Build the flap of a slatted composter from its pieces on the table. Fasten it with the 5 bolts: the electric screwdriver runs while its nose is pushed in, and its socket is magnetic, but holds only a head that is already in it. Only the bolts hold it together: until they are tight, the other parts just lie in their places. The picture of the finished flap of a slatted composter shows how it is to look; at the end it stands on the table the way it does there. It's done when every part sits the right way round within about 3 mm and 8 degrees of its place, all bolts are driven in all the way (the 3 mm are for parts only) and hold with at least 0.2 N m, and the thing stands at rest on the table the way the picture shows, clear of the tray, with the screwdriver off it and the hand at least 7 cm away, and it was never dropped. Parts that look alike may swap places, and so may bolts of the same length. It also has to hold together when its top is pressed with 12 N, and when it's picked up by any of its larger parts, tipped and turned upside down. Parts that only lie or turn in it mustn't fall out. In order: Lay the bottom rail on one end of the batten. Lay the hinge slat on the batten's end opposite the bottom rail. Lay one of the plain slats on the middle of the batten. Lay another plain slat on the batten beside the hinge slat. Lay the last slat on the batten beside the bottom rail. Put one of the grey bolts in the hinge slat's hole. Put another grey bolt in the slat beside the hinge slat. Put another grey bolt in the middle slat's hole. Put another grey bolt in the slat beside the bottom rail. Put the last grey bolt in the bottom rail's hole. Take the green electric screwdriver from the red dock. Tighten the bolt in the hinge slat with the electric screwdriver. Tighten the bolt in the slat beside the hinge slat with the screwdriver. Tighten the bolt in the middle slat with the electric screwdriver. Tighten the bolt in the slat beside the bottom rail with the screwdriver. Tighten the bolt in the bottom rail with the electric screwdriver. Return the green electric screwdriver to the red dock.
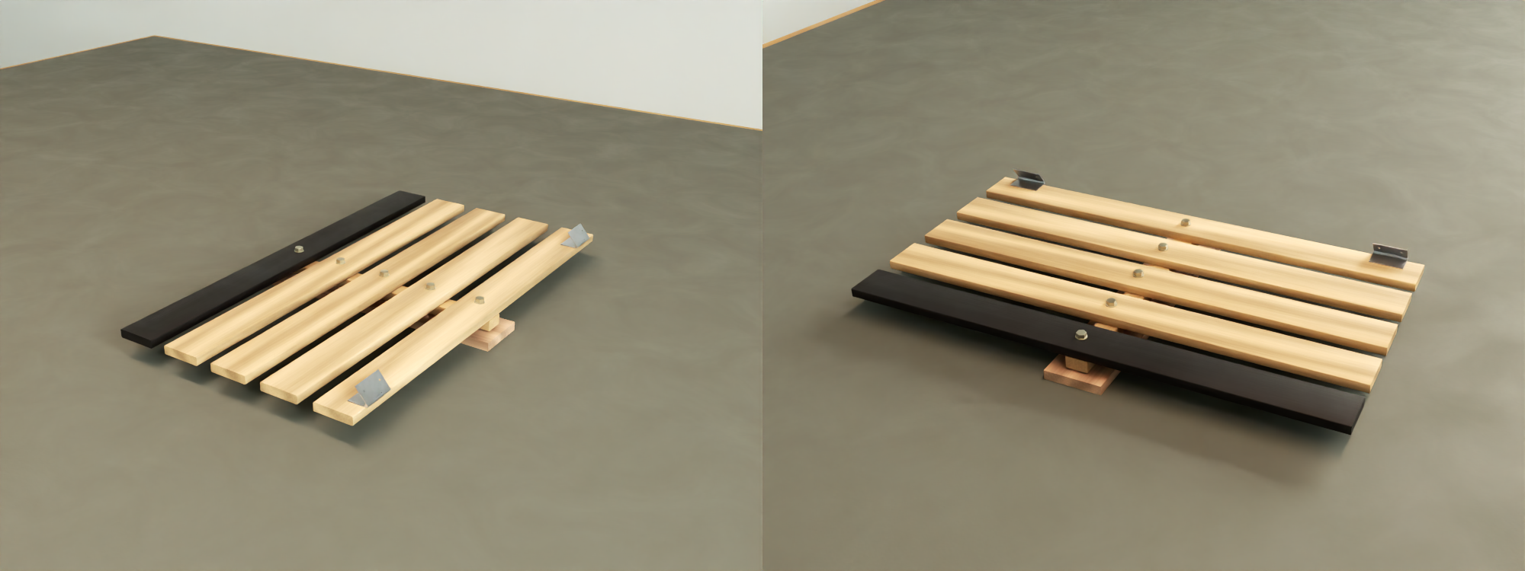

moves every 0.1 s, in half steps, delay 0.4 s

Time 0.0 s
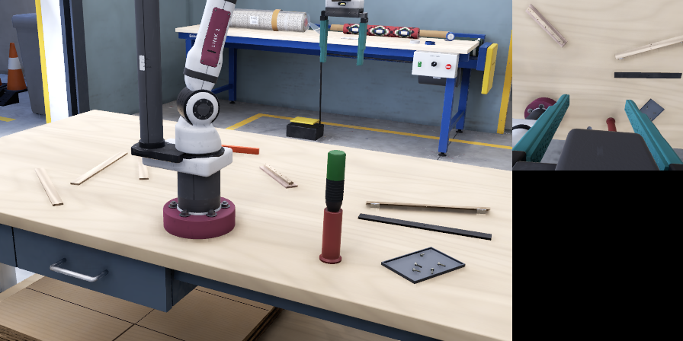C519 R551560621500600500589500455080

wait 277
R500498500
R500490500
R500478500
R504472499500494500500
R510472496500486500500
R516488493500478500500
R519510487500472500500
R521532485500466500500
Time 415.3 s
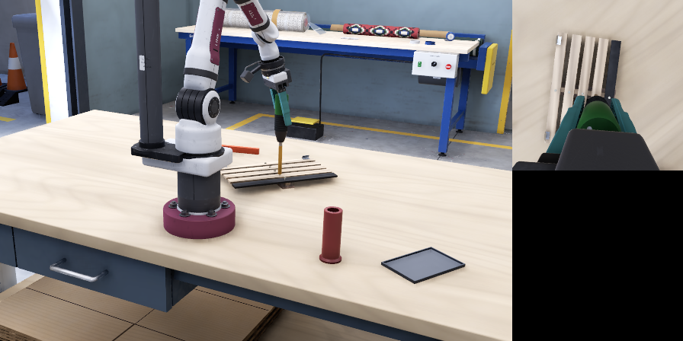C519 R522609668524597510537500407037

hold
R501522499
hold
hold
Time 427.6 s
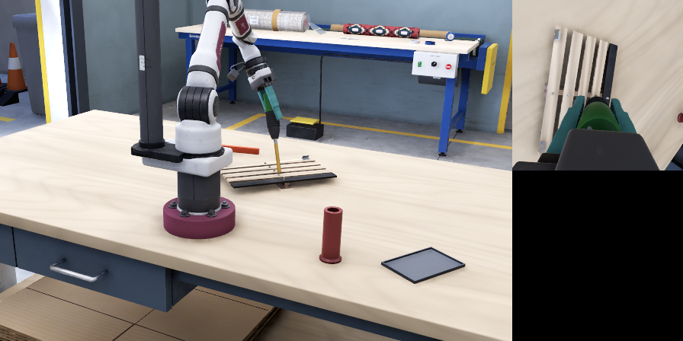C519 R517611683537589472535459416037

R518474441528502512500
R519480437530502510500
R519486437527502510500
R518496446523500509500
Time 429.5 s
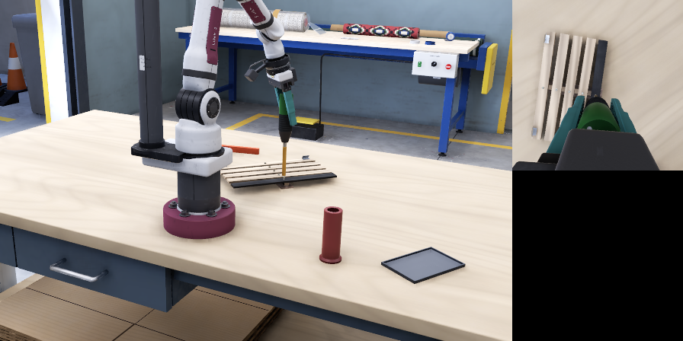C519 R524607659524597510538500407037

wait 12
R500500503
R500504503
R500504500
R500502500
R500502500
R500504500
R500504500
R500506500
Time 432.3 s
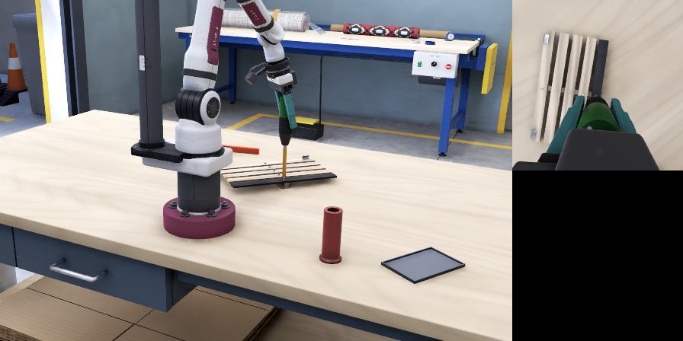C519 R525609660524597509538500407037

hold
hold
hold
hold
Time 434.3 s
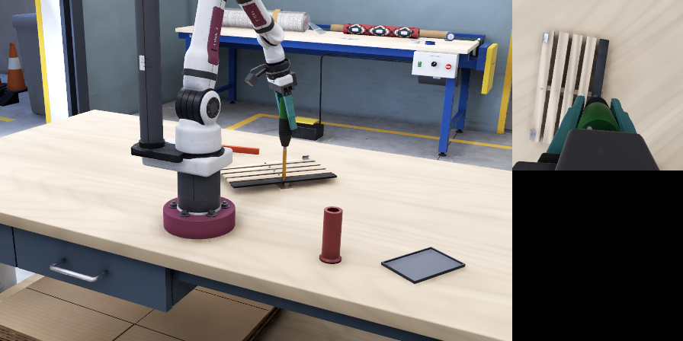C519 R525610660524597509538500408037

hold
hold
hold
hold
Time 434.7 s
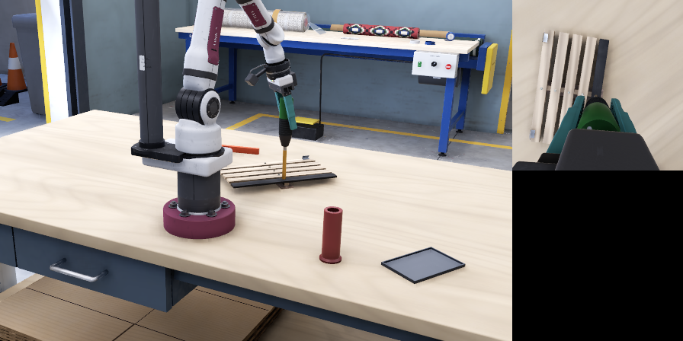C519 R525610660524597509538500408037

hold
hold
hold
hold
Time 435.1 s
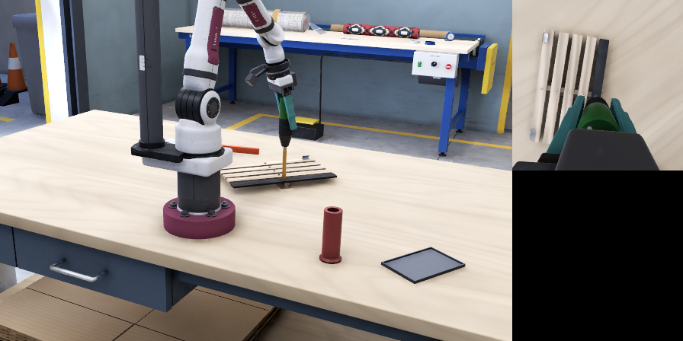C519 R525610660524597509538500407037

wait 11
R500506500
R500516500
R500522500
R500522500
hold
hold
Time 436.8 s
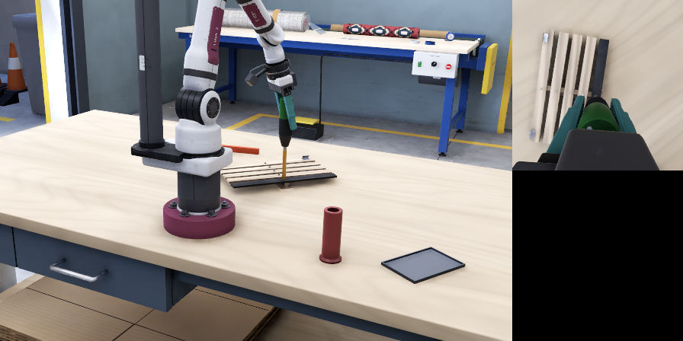C519 R525610660524597509538500407037

hold
hold
hold
hold
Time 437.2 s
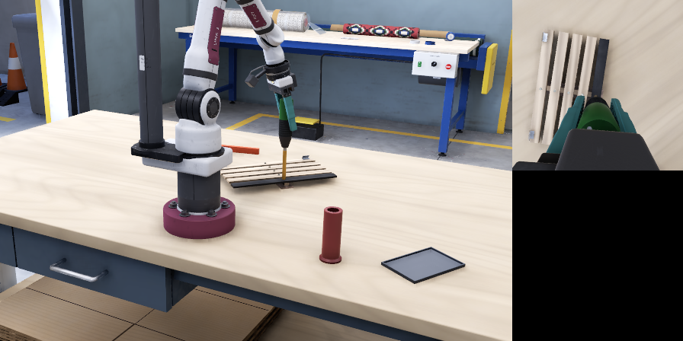C519 R525611660524597509538499408037

R500520500
R500520500501502499500
hold
hold
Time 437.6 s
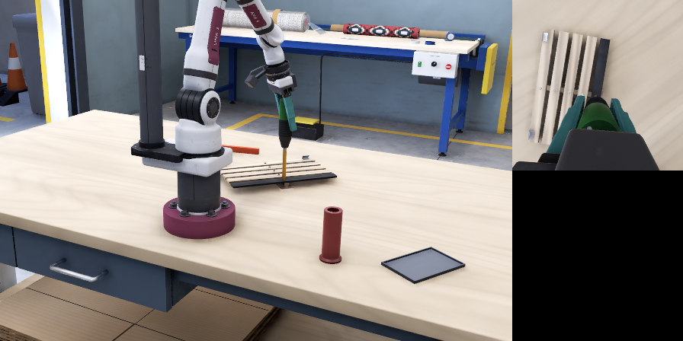C519 R525611660524597509539499408037

hold
hold
hold
hold
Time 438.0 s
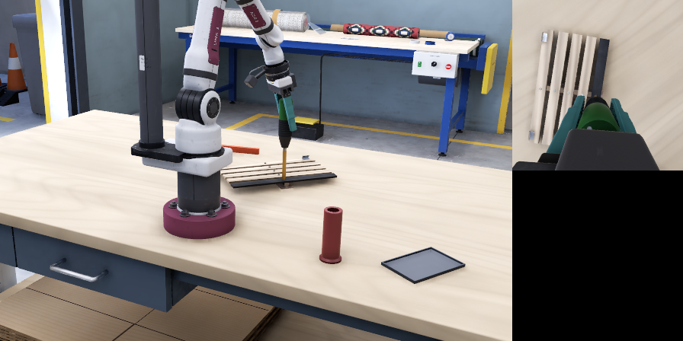C519 R524611660524597509538499407037

hold
hold
hold
hold
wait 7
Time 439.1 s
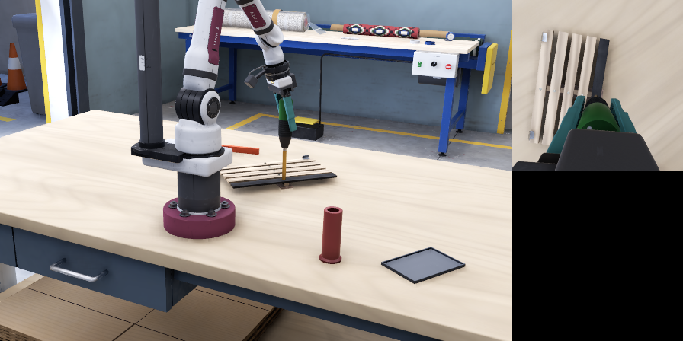C519 R525611660524597509538499407037

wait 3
R500518500
R500512500
R500506500
R499500499
R499496499
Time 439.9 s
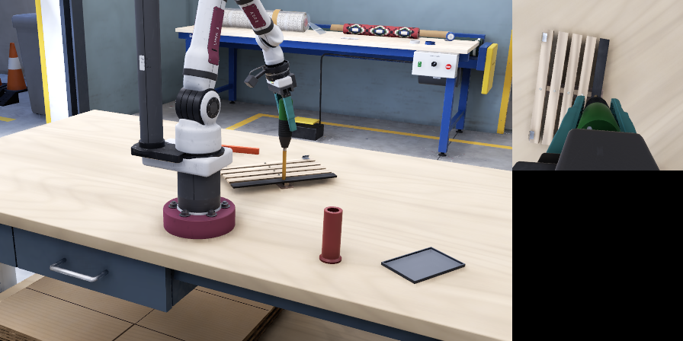C519 R524611660524597509538499407037

R499498501
R500500506
R498500510497500500500
R494500514494500497500
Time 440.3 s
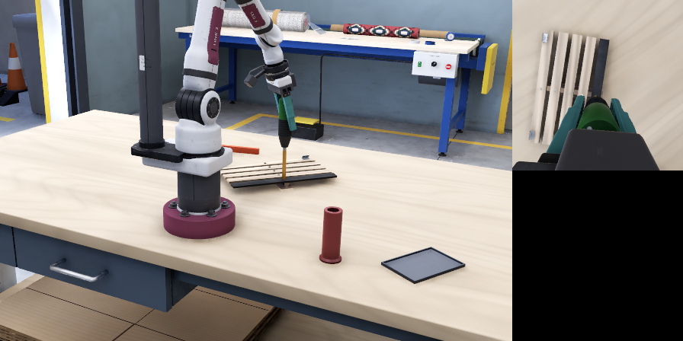C519 R524610660525596510538500407037

R493500518492500497500
R494500520492500497500
R494502520492500497500
R496502518492500497500
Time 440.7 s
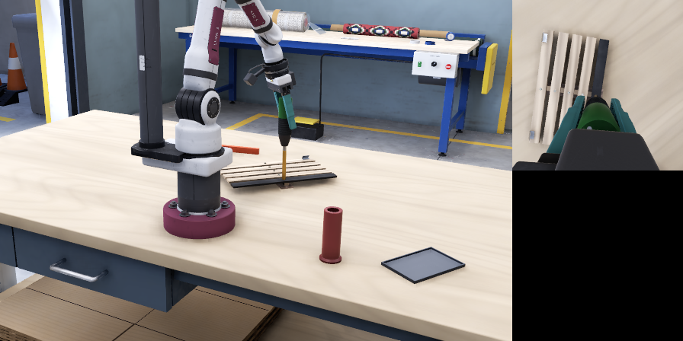C519 R524610661526596506537495407037

R496504518492500497500
R494504520493498496500
R494506520492498494500
R494506520492500494500
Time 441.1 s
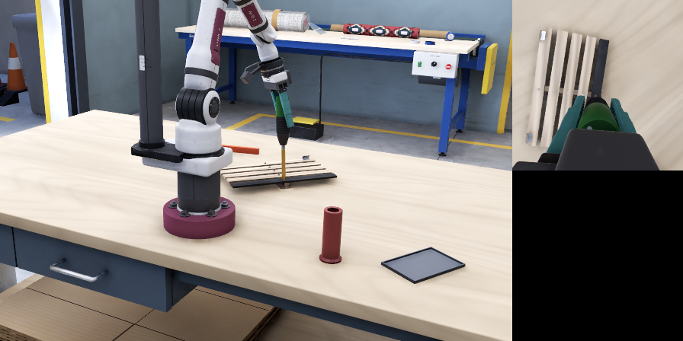C519 R523610665528596496537485408037

R494508520493500496500
R491508520492498497500
R493510521492498497500
R494510520492500497500
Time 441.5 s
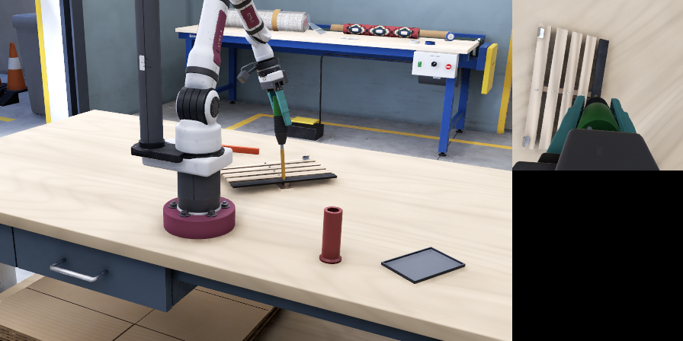C519 R522611668532594486536475410037

R496508518494500497500
R496508516496500499500
R496506513496498499500
R497504508499498499500
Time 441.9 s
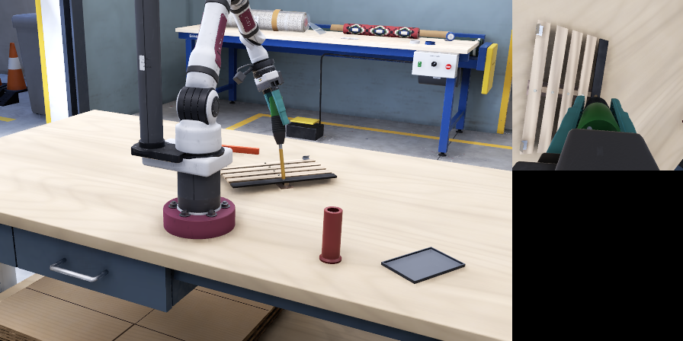C519 R520612672535591476535464414037

hold
R501496501503500500500
R501492501
R500490500
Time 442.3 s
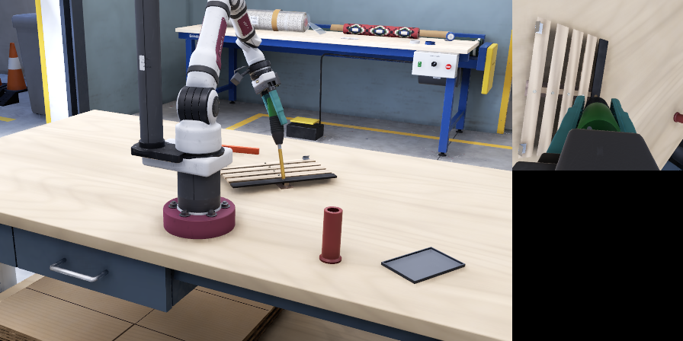C519 R519613674537588471535458416037

hold
hold
hold
hold
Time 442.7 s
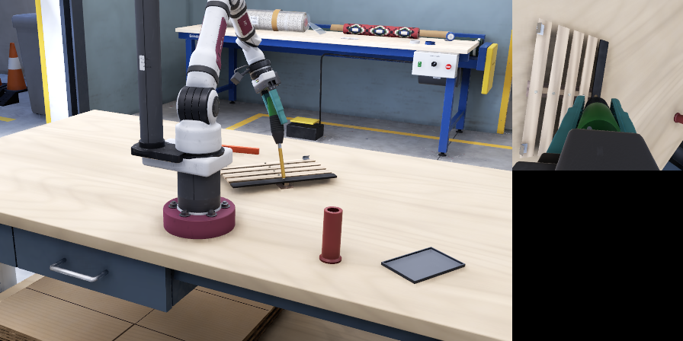C519 R519612674537588472535459416037

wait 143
R500496500
R500486500
R503474500
R507460496500502500500
R516450487500504503500
R531440469501508504500
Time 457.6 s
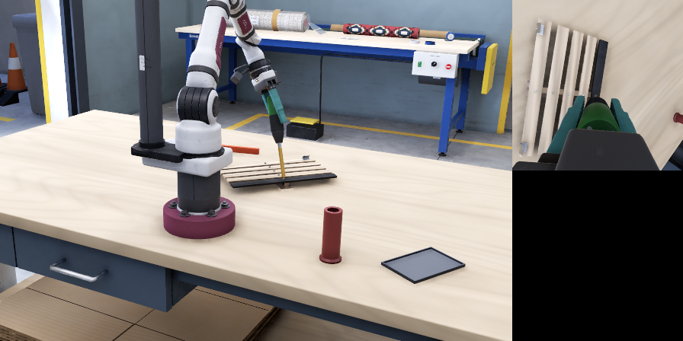C519 R519611674537588472535459416037

R546438452504512504500
R554444436504516504500
R557452424504518504500
R559456417504518504500
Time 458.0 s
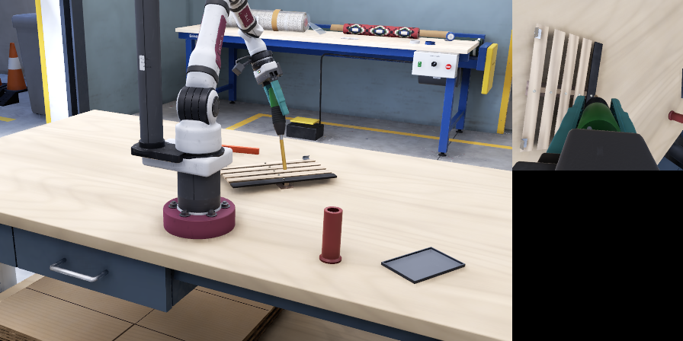C519 R522603673535589472534460415037

R559460414504518504500
R553464411506520503500
R548466409507520501500
R543466407507520501500
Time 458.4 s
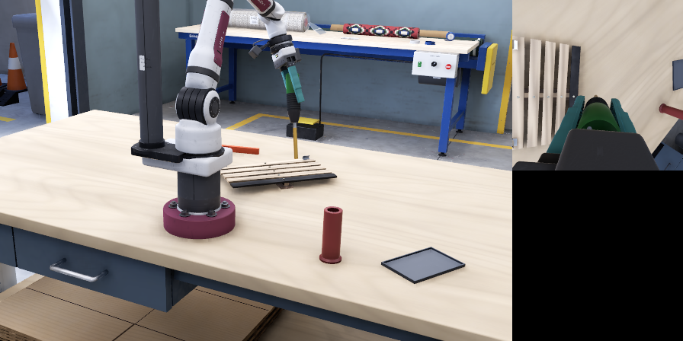C519 R533592659528592473525465410037

R542466406507520501500
R538468404507520501500
R535472401507520501500
R531476403506522500500
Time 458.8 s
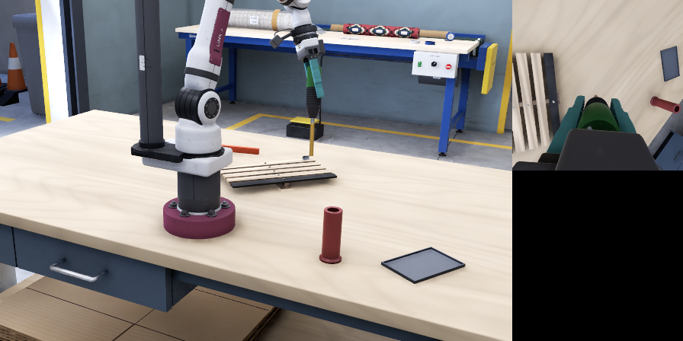C519 R543585640522594475514472405037

R526480401507522499500
R522480400509522497500
R518480396507522496500
R511482397506522497500
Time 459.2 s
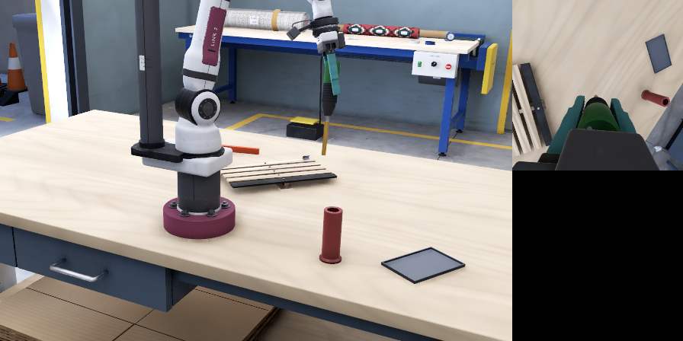C519 R551579620517596479500478402037

R504486395506522497500
R497486394506522494500
R493486390506522494500
R488488388504522493500
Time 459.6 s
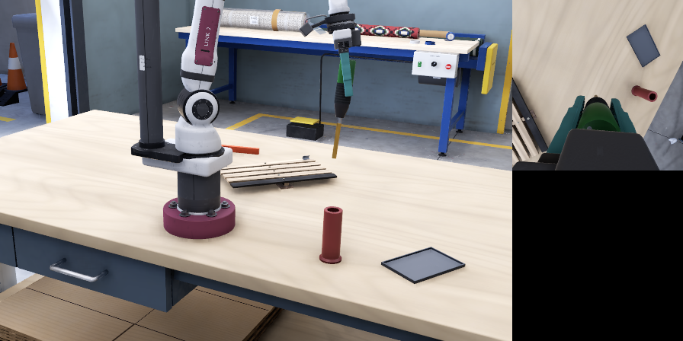C519 R555575599516597483485486402037

R481494389504522493500
R477502394501522493500
R471510399501522493500
R468520408501520493500
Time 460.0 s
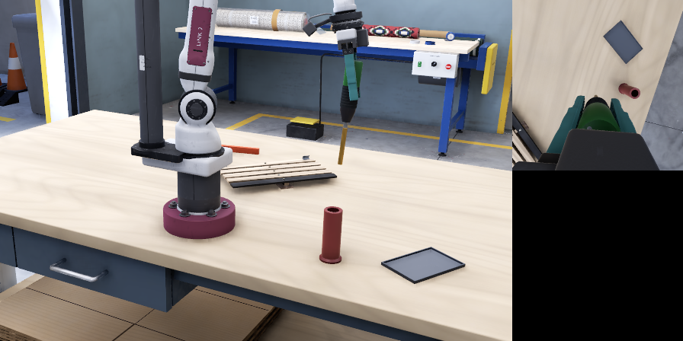C519 R554573577517598487470493405037

R467528420501518493500
R474536445500512497500
R485536470499506499500
R493532487
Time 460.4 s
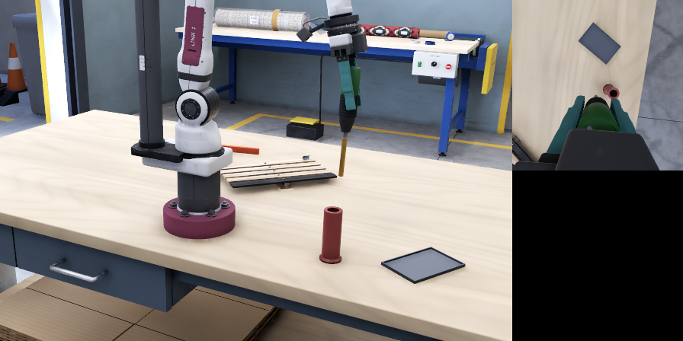C519 R549574556521597488455498411037

R499522496
R500510500
hold
hold
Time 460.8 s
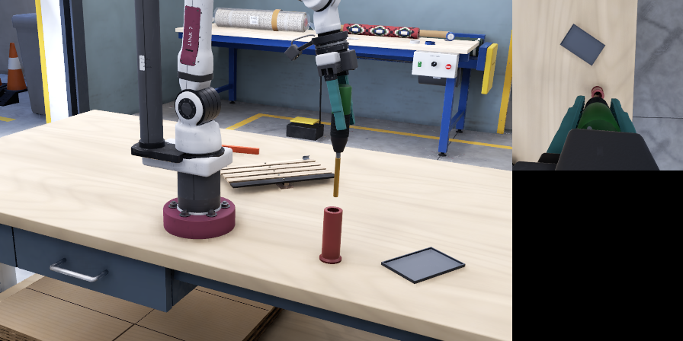C519 R544582546523596487449500414037

hold
hold
hold
hold
hold
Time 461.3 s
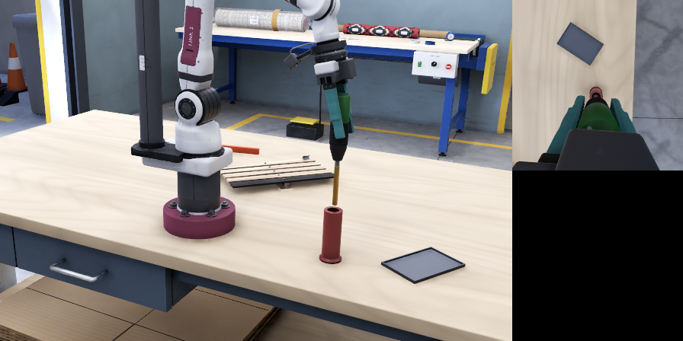C519 R544584546522597487449500414037

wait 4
R500500500
R497508500
R497516500
R497528500
R500538500
R497552500
R497562500
R497564500
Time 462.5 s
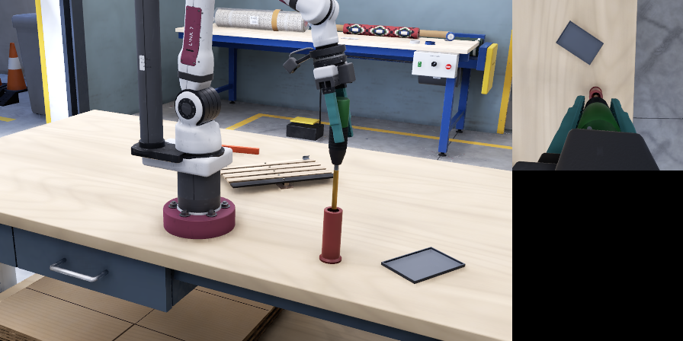C519 R544588546523597487449500414037

R497558500
R497544500
R499530501
R500520500
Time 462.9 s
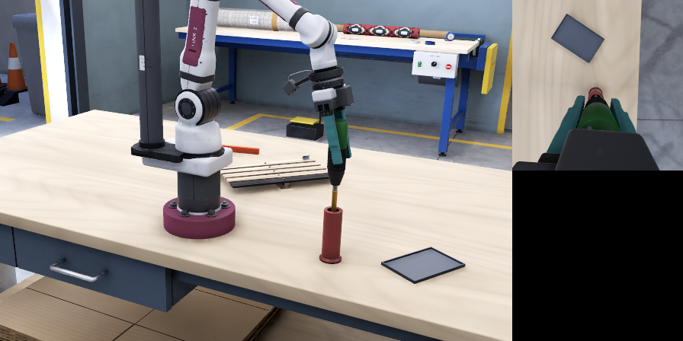C519 R544600545523596487449500414037

R500514500
R500512500
R500512500
R500512500
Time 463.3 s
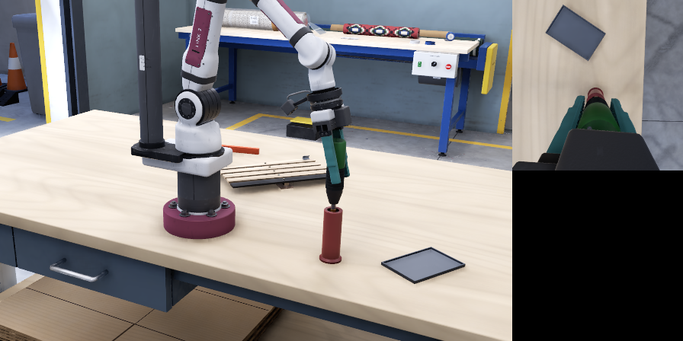C519 R543608545523597487449500414037

R500512500
R500510500
R500506500
hold
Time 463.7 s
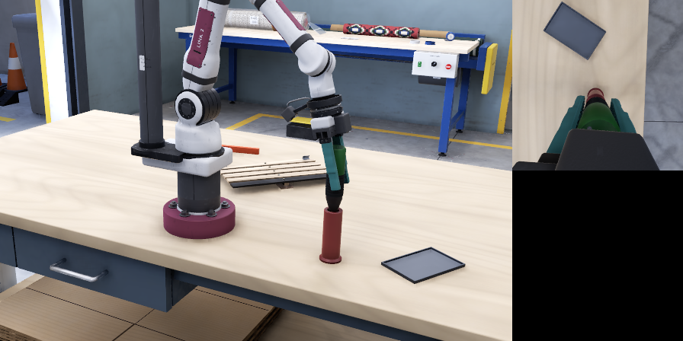C519 R544611545523597487449500414037

R500500500
hold
hold
R499502499500500500517
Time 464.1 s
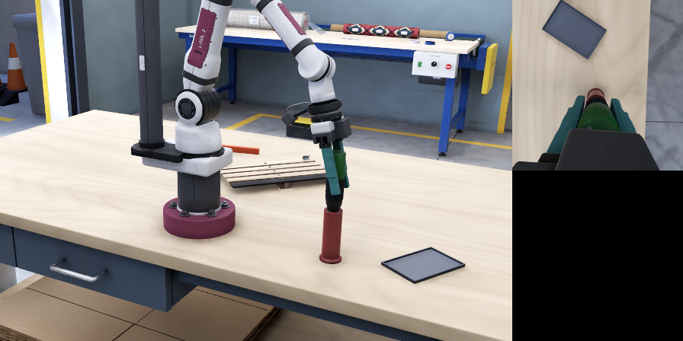C519 R544613545522597487449500414037

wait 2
R500500500
hold
R499492501
R497480503
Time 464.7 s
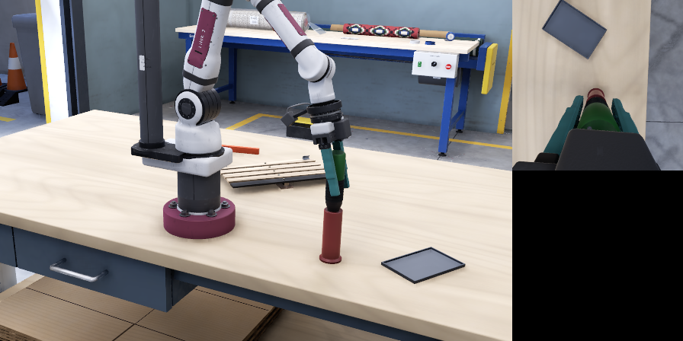C519 R543613545523597487449500414054

R490458507
R483438511
R481424513
R482420510
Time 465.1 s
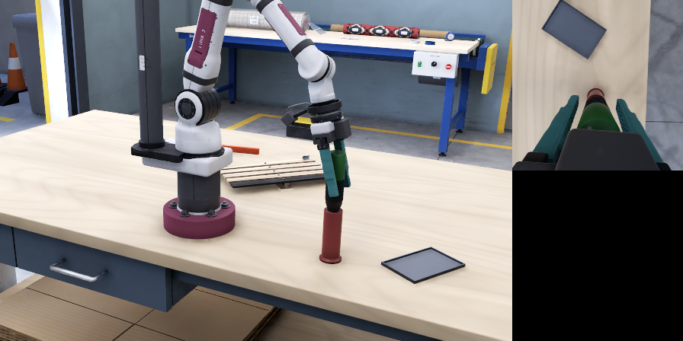C519 R543612546522597487449500414054

R486436508
R491458506
R496480501
hold
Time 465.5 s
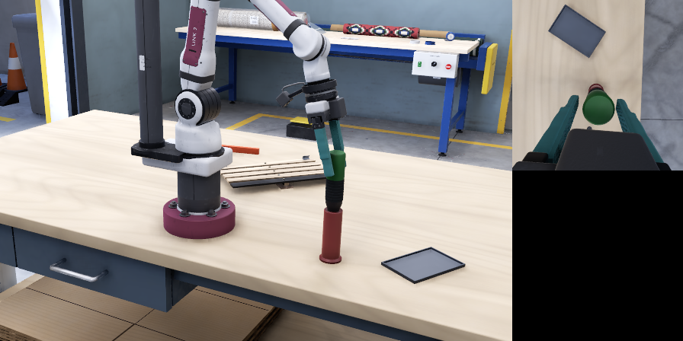C519 R540599548523596487449500414054

hold
hold
hold
hold
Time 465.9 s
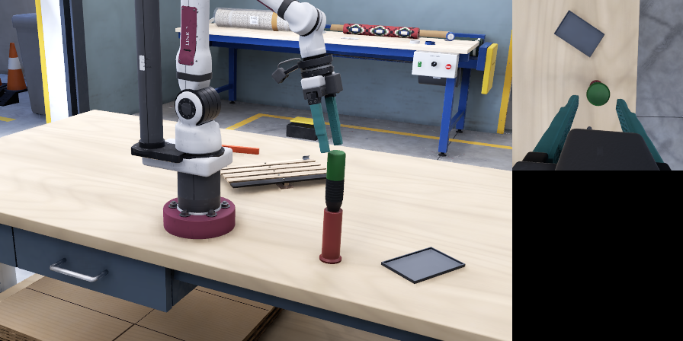C519 R538591548523597487449500414054

hold
hold
hold
hold
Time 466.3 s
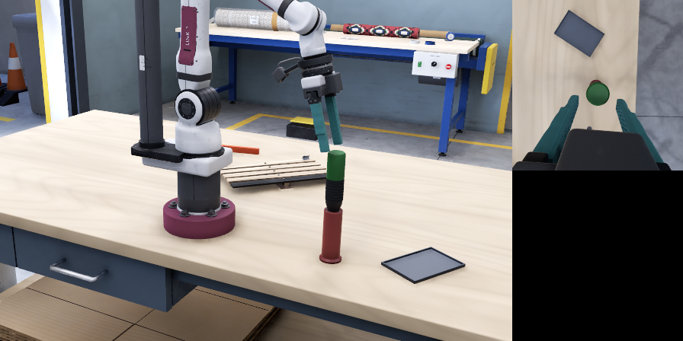C519 R538591548522597487449500414054

hold
hold
hold
hold
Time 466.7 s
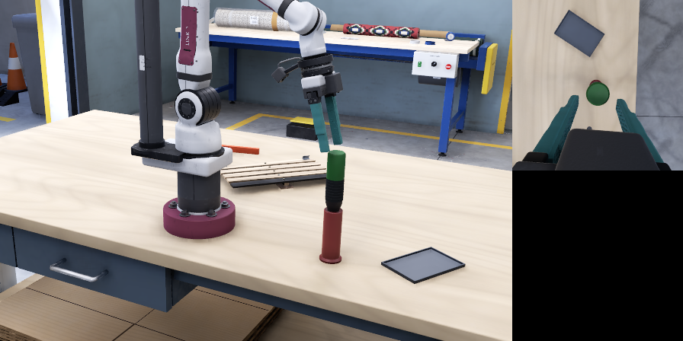C519 R538591548522597487449500414054

done
